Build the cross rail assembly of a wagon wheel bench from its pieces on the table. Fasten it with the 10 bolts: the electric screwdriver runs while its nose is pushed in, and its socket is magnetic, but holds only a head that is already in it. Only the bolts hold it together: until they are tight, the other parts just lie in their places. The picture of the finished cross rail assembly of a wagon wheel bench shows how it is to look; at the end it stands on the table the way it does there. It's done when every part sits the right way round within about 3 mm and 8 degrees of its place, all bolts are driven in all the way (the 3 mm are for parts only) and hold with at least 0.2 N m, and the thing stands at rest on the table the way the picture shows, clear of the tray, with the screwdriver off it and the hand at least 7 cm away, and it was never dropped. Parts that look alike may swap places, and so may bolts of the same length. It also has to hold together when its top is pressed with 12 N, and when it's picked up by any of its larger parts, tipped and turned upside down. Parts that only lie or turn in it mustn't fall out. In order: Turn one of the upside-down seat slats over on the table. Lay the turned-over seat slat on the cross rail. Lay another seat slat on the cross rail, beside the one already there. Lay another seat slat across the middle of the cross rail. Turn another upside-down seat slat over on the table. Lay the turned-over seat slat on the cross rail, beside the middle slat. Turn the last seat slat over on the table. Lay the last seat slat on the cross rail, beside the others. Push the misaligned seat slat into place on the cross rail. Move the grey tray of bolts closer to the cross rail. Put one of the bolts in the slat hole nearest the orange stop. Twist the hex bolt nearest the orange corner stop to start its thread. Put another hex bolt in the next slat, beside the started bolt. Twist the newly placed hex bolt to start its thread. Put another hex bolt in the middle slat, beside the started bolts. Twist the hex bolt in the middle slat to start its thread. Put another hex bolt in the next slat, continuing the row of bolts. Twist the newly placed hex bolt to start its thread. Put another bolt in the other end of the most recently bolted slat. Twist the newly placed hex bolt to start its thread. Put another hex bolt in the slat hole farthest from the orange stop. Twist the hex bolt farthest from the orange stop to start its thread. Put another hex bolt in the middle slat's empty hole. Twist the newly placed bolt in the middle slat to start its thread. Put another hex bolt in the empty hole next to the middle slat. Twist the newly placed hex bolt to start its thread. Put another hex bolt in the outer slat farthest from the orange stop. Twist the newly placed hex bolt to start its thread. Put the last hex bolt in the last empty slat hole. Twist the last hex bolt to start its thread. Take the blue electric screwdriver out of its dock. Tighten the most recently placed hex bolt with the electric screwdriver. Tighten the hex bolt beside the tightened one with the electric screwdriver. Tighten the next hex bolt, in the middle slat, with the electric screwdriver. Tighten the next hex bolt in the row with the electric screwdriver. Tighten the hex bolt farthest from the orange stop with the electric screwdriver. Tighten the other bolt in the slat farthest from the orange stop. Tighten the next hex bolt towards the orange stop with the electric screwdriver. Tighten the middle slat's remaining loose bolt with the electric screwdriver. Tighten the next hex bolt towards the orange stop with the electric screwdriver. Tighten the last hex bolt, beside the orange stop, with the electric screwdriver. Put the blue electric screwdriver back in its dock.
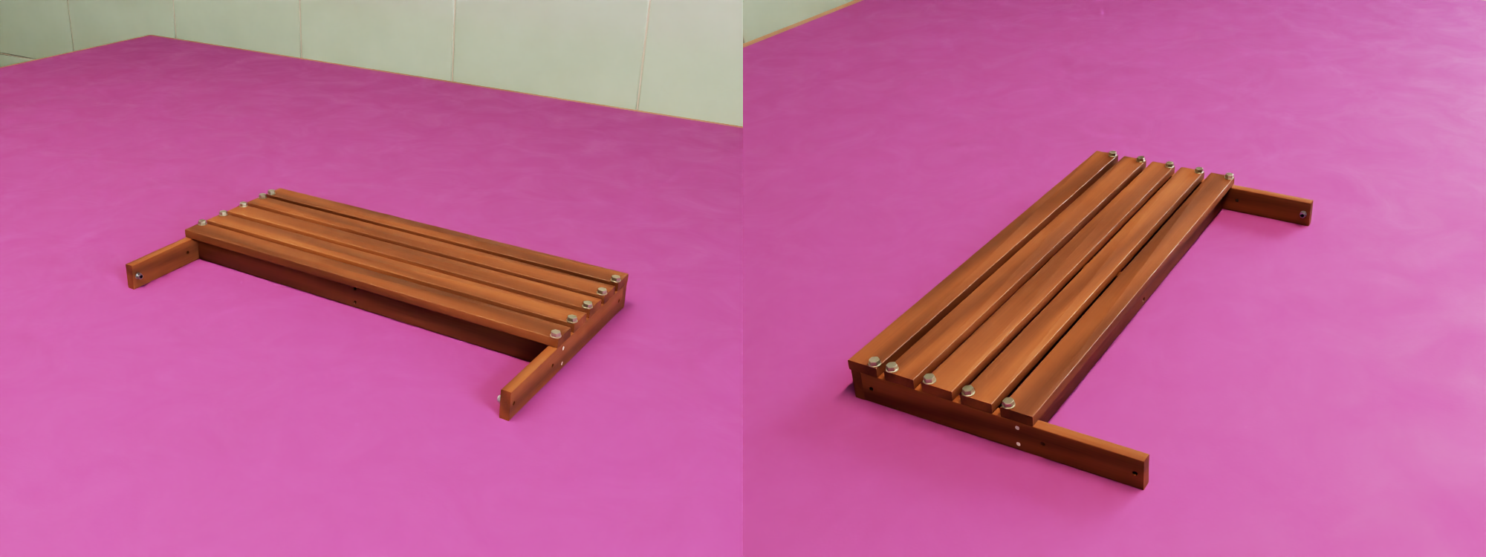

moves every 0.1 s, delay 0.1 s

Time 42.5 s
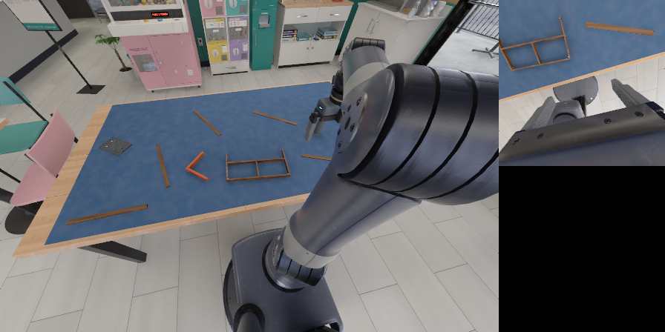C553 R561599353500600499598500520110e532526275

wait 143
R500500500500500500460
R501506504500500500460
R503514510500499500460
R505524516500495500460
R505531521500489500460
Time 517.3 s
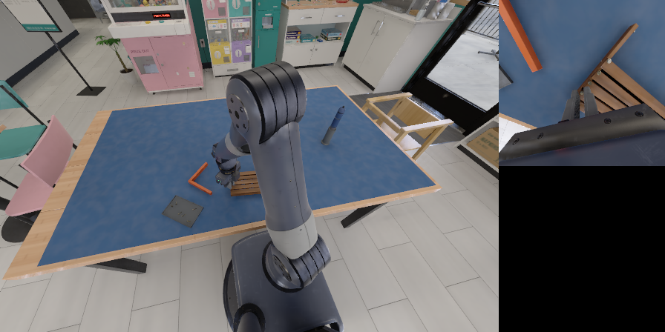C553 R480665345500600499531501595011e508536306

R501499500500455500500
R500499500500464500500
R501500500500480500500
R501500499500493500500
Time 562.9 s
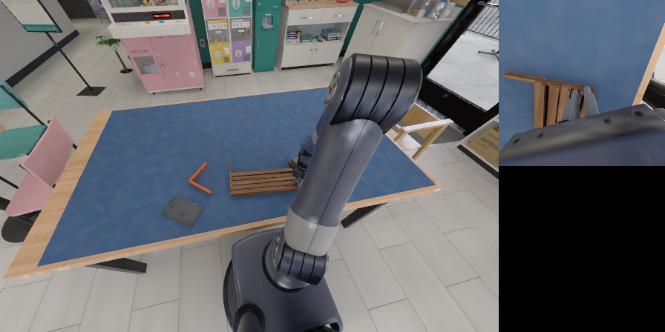C553 R556665350500600500573500431011e544534308

R500500500500446500500
R500499500500446499500
R500499499500445499500
R500500499500445500500
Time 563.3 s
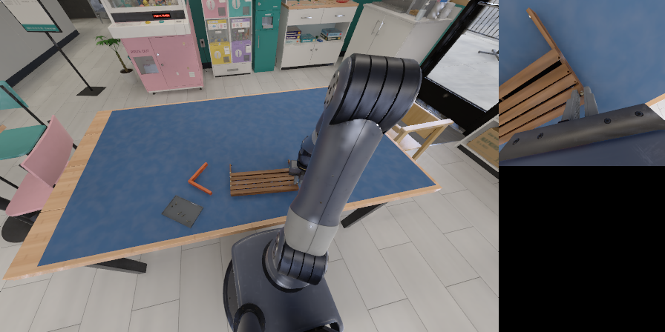C553 R556665350500600499600500507011e544534307

R500500500500445500500
R500500500500448500500
R500500500500456500500
R500500500500465500500
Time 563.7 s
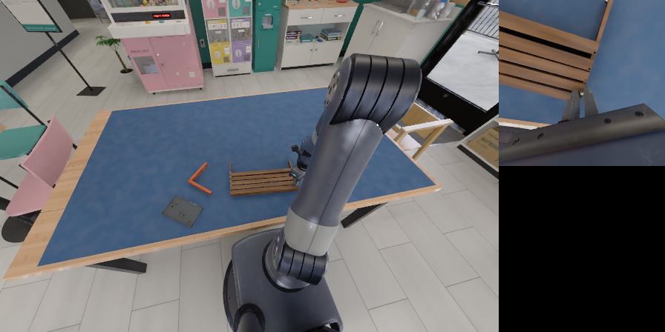C553 R556665350500600499567501574011e544534308

R500499499500480500500
hold
hold
R500500500500501500496
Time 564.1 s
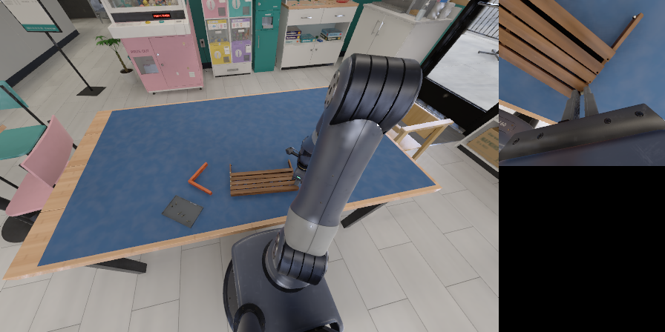C553 R556665350500600499553501585011e544534308

hold
R500500500500500500497
hold
R500500500500500500497
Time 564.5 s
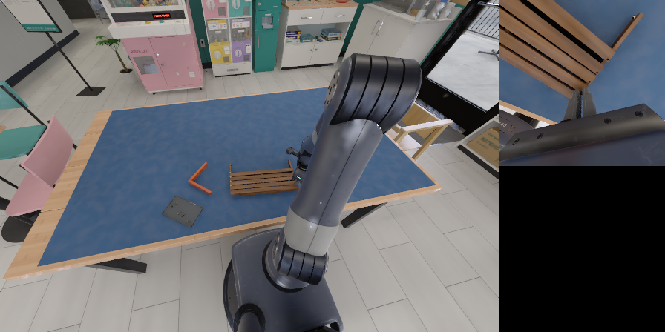C553 R556665350500600499553501585006e544534308

R500501500
R500502500500502500500
R500502500501512500500
R500502500501524500500
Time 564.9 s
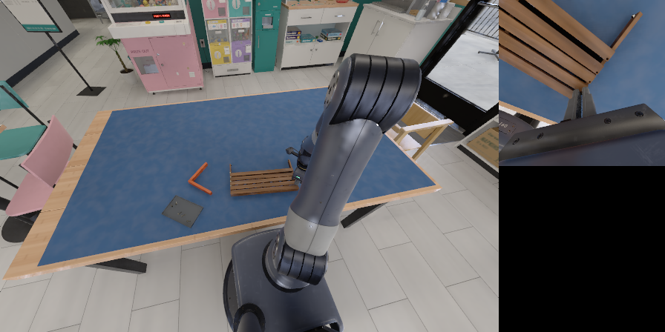C553 R556665350500600500560500580006e544534308

R500502500500538500500
R501502500500549500500
R501502500500553500500
R501502500500555501500
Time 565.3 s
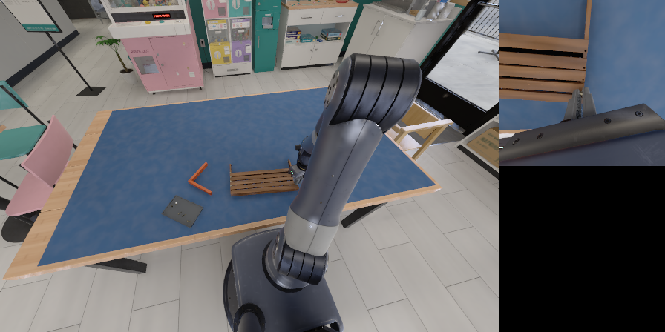C553 R556665350500600500597500526006e544534308

R501501500500554501500
R501501500500555500500
R500501500500554500500
R500501499500554500500
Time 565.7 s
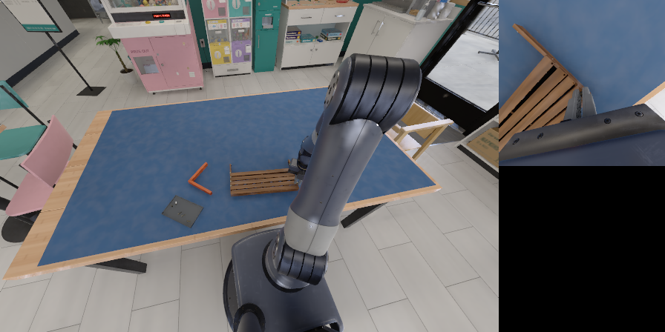C553 R556665350500600499585500448006e544534308

R501501499500555500500
R501502499500554500500
R500501500500553500500
R500501500500554500500
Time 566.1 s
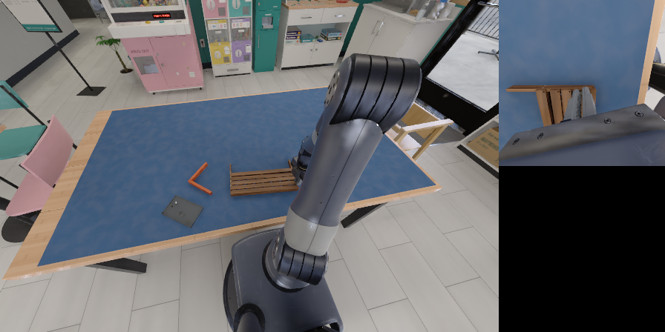C553 R556665350500600499520499402006e544534308

R500501500500555500500
R500501499500553500500
R500502499500545500500
R500502499500534500500
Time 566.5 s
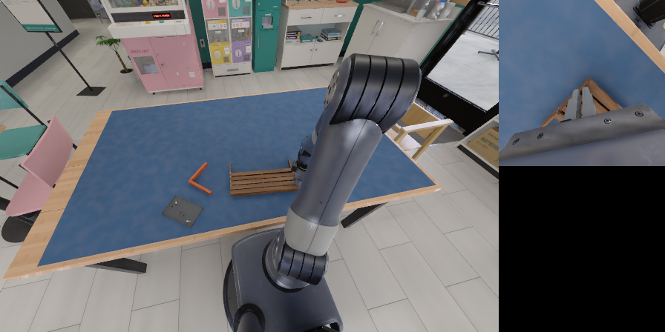C553 R556665350500600499446500416006e544534308

R500502500500519500500
hold
hold
hold
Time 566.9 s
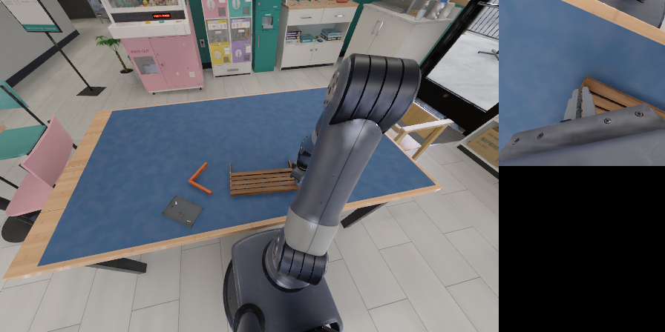C553 R556665350501600499433500426006e544534308

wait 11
R500501499
R500499500
R500498500
R500497500
hold
hold
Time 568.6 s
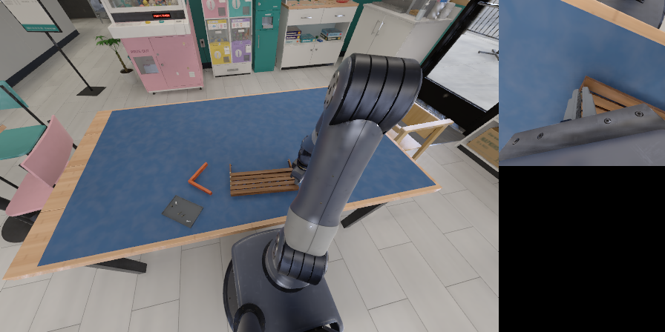C553 R556664350500600499433500426006e544534307

hold
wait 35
R500501499500508500500
R500502499500520501500
R500501499500533501500
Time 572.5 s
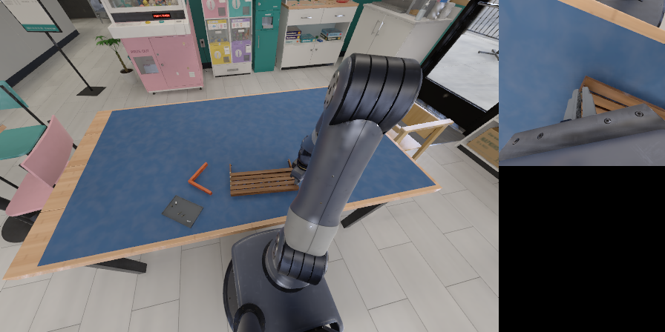C553 R556665350500600499426500432006e544534308

R500500500500545500500
R500500500500545500500
R500500500500538500505
R500500500500526500500
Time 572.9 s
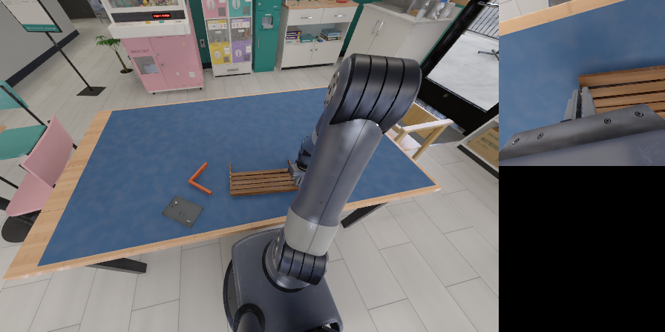C553 R556665350500600499401500488006e544534308

R500500500500510500500
hold
hold
hold
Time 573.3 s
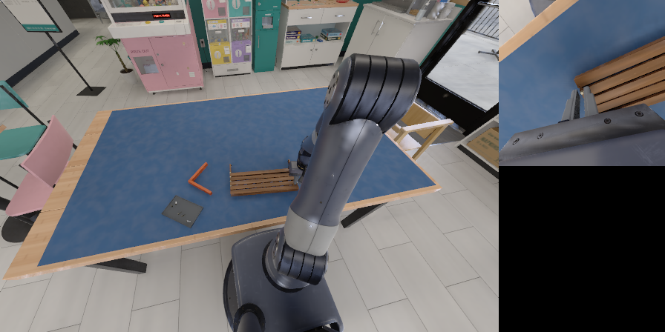C553 R556665350500600499400500504011e544534308

hold
R500497499
R501494499
R498488499
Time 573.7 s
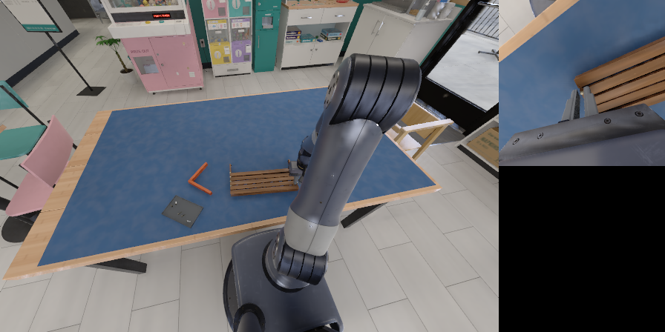C553 R556664350500600499400500504011e544533307

R494482498500500500496
R483481494500492500500
R468484489500481500496
R460489487500470500497
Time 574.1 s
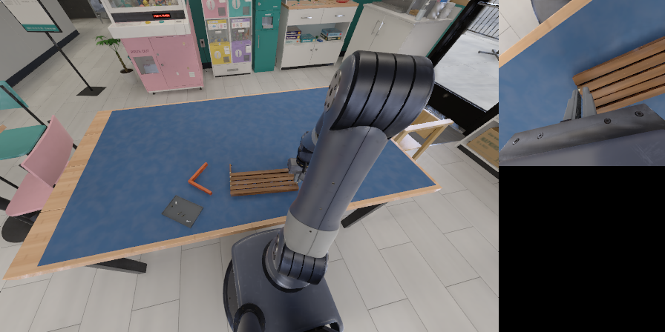C553 R551657348500600500400500495004e539529298

R462495487500461500500
R465499488500456501500
R468501489500456501500
R468502490500456500500
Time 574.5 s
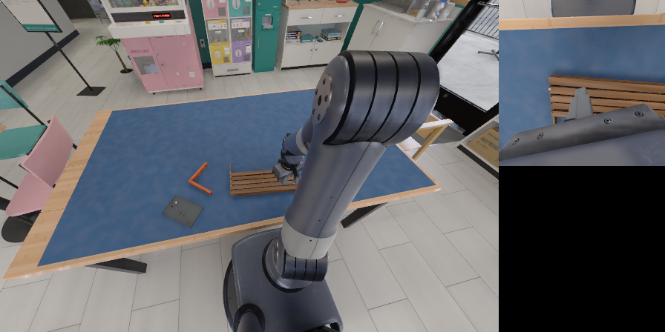C553 R534655343500600500420500440000e533528293

R468502491500456500500
R469502490499456501500
R468502489499456501500
R468502489500456501500
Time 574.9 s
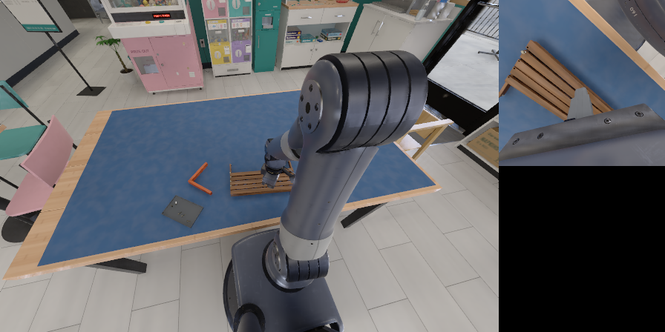C553 R521656338501600499475500403000e528527291

R468501490500456500500
R468501490500456500500
R468502491500456501500
R468502491500456501500
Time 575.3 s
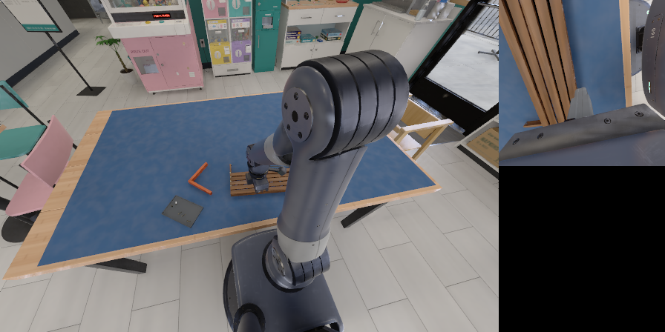C553 R506656334501600500541499409000e524527290

R467502490500455501500
R467502490500456501500
R468502489499456500500
R469502489499457500500
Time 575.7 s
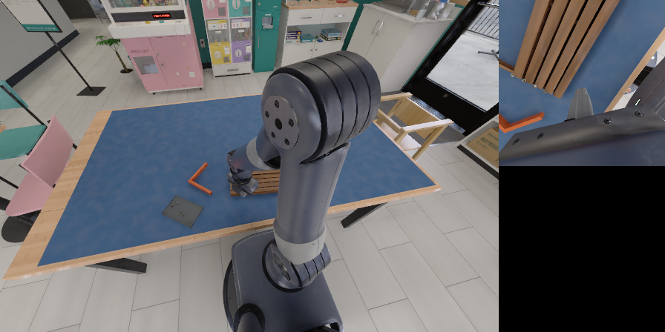C553 R492657329501600500590500455000e517528291

R468501490500456501500
R468501490500457501500
R467501489500456501500
R467501489500455500500
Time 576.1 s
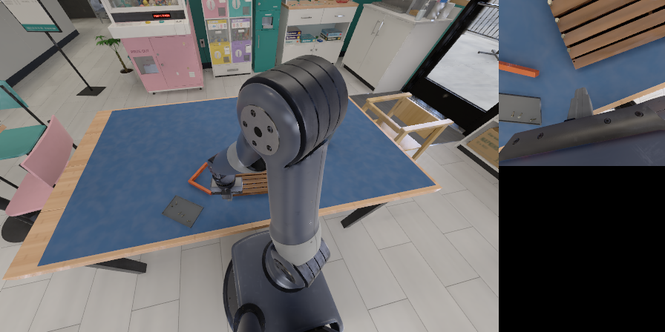C553 R478658325501600500598500521000e511530291

R469501490500456500500
R468501490500456501500
R468501489500456501500
R469501489500456500500
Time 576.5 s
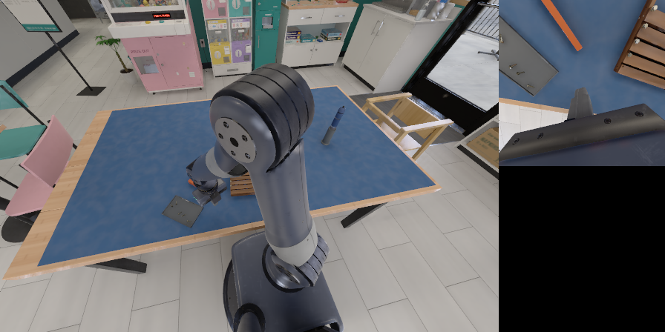C553 R463659320500600500563500578000e503532290

R470501490500456500500
R469501490500456501500
R469501490500456501500
R468501489500457500500
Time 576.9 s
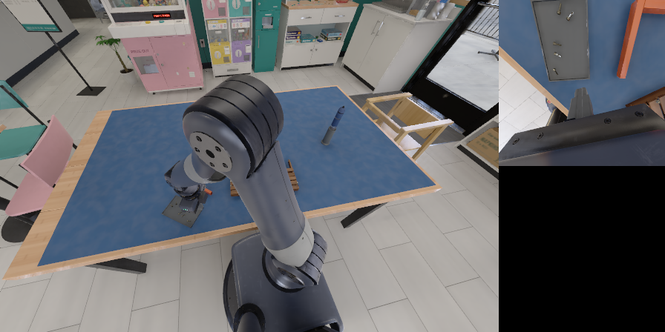C553 R449659315500600500501500600000e495535289

R464501488500457500500
R464505488500465500500
R466512489500478501500
R477516492500489501500
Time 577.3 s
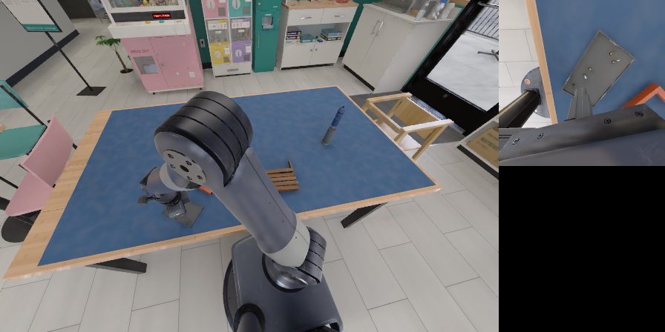C553 R434662313501600500447500585000e485542291

R489517496
R498511500
hold
R501500500
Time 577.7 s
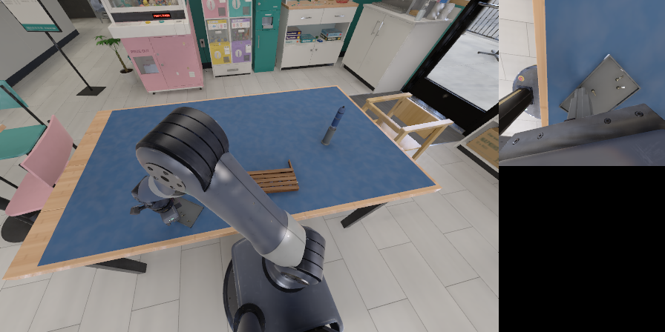C553 R429669311500600500441500581000e480545292

hold
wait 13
R501500500
R501502500
R501504500
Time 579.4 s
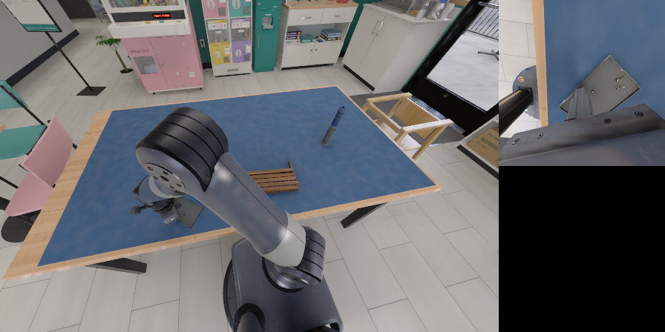C553 R429669311500600500441500581000e480545292

R501505500
R502504500
R504502501
R505500503
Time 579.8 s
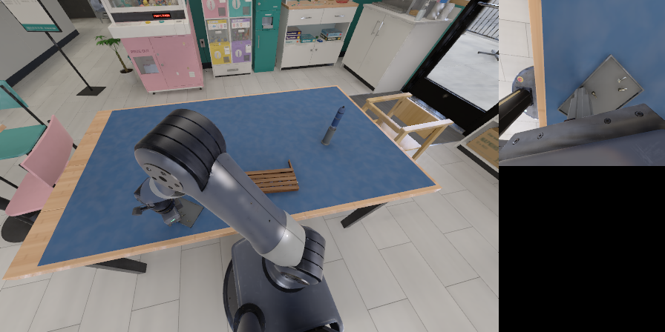C553 R429671311500600500441500581000e479546292

R506499504
R507499504
R506500504
R504499503
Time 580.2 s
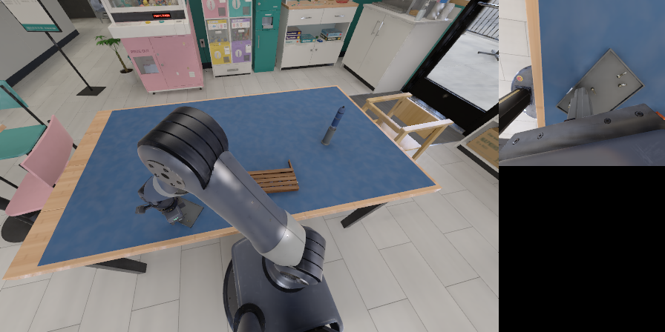C553 R432671313500600500441500581000e480546293

R501494499
R497489496
R494487495
R494487496
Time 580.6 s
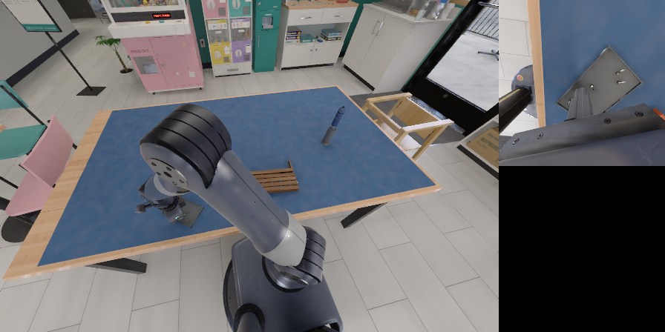C553 R431668312500600500442500581000e482544292

R498492498
R500497499
hold
hold
hold
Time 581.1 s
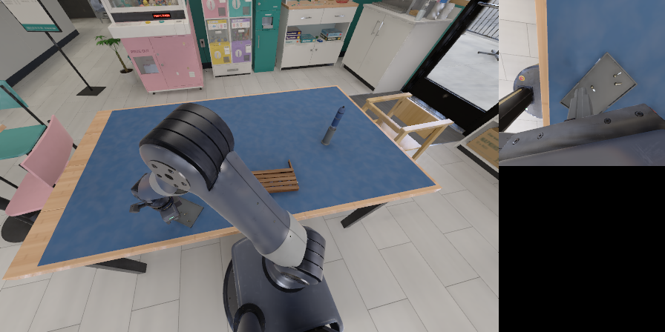C553 R430665311500600500442500581000e483543291

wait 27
R501499500500500500514
R501492500500500499512
R501484501501500497500
R503484501506500492500
R505489502511499485500
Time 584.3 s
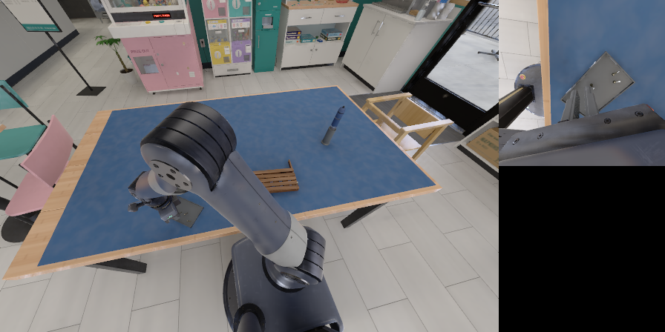C553 R430661312504600502442501581012e484542289

R506495504513499481500
R507498505514500480500
R507500505515499480500
R506502504515499480500
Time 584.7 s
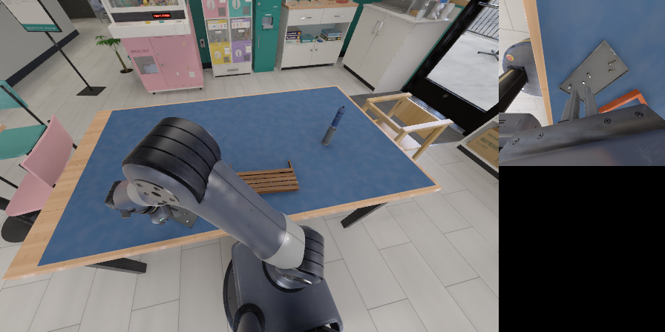C553 R432659314531593522441501581012e474549285

R506504504515499480500
R505503503514499481500
R505503503514500480500
R505503503514500481500
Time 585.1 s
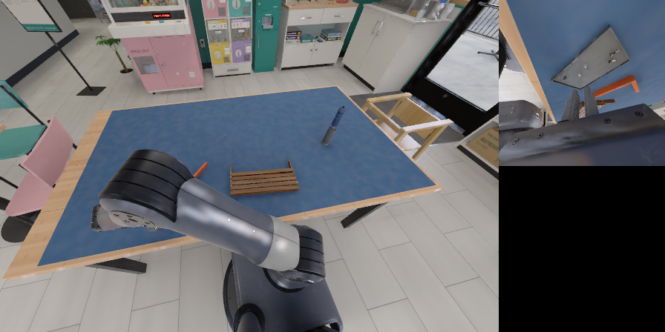C553 R434660315555572541440500580012e461562282

R504507502512499484500
R504511501509499488500
R503514501505500493500
R501515501
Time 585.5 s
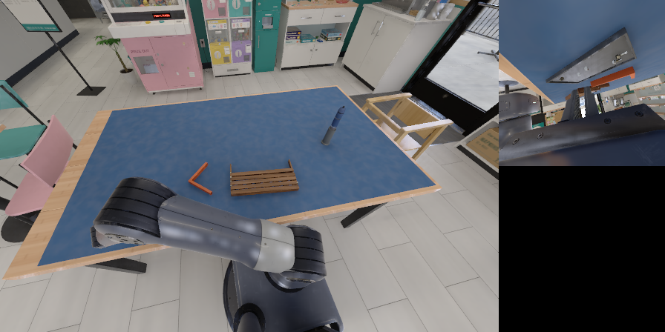C553 R436664316569551552440501580012e454574280

R501510500
R501503500
hold
hold
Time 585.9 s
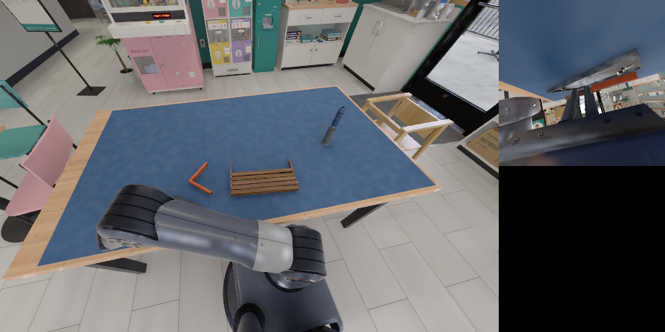C553 R436667316569550552440501580012e452576280

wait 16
R501500500
R500501502
R499503502
R500503501
R501503500
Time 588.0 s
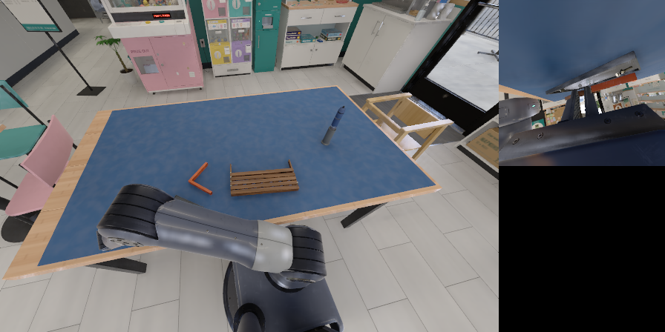C553 R435669317569550552440501580012e452577280

R501503500
R501502500
R501501500
R501500500500500500497
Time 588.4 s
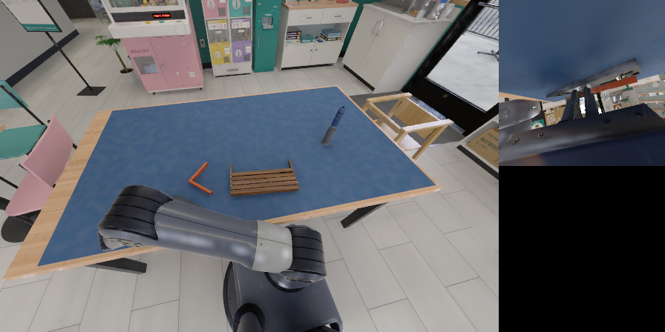C553 R435670317569550552440500580012e452578280

hold
R501500500500500500497
hold
hold
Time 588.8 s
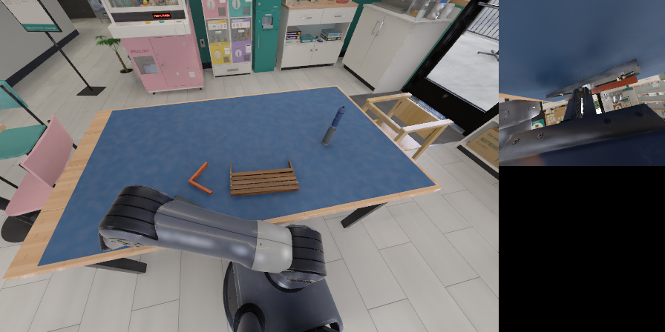C553 R435670317569550552440501580006e452578280

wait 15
R502495500
R505485501
R515478503500501501500
R529476507500503504500
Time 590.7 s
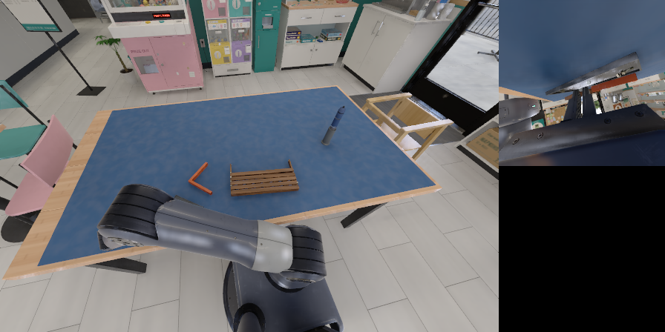C553 R437666317569550552440500580006e455572281

R540480509500506507500
R546487510500510511500
R548493511501514514500
R548497511501515516500
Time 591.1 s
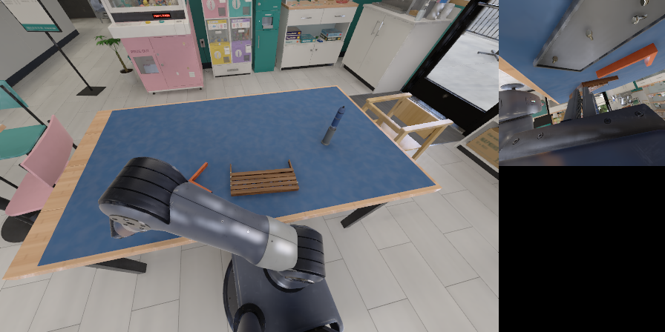C553 R454659321568559544450493586006e468555286

R548498511500515516500
R547498511500514515500
R546498512501515515500
R547498512501516516500
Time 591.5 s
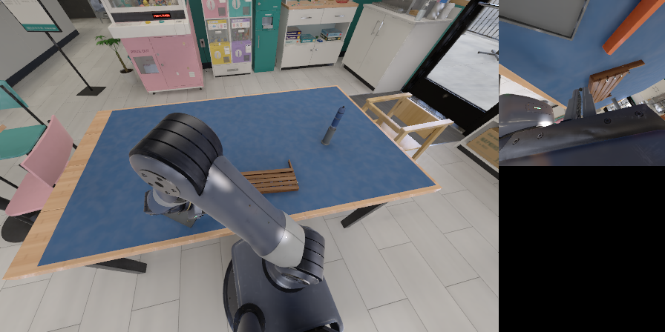C553 R475658327560574530473483595006e485542292

R547498512501515517500
R547497511501514516500
R548496512501514515500
R546497513501515516500
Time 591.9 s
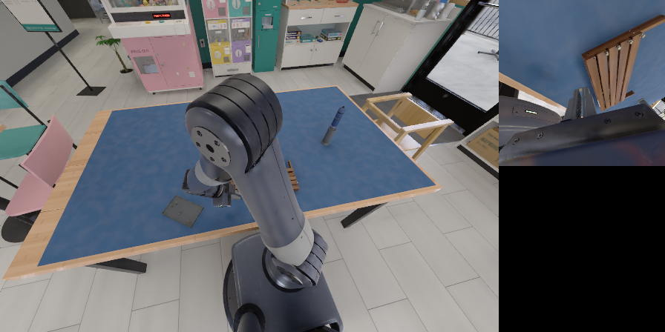C553 R496657329545587519500479598006e506532292

R545497513501515516500
R547497512501514515500
R547497512501514515500
R545497512501515516500
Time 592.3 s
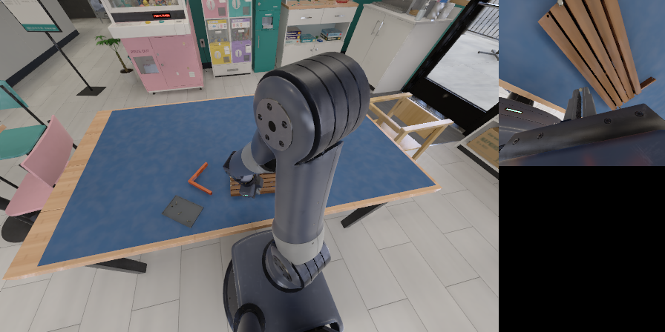C553 R516656335526596511527482595006e524527289

R547496513501515516500
R546495514501514514500
R547495515501513514500
R546496515501512513500
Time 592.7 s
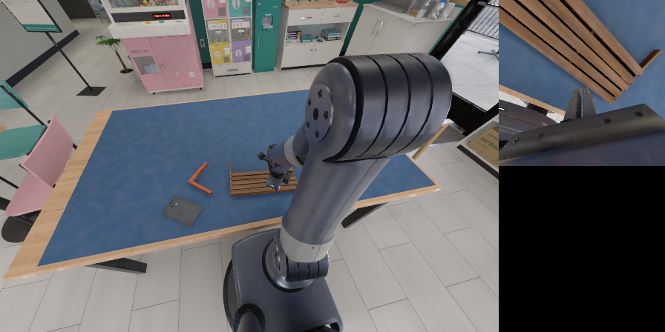C553 R536654341504600509551490585006e534526288

R545499514500511511500
R542504513500508508500
R531510510500505505500
R515515505
